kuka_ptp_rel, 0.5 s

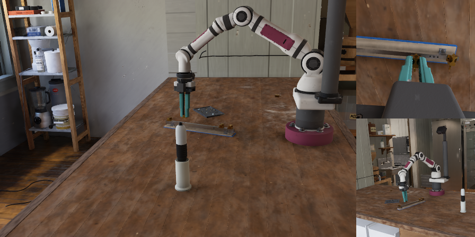R joints 11 52 76 -10 61 -105, 489 -71 62, 2 9 -100, 96 -29 -1, 11. Camera 206 1356 516, 20 -93 -31, -98 -20 -4

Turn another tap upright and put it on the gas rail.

PTP_REL {A1 -0.09, A2 -0.17, A3 0.55, A4 0.24, A5 -0.95, A6 0.24}
GRIP(6.9)
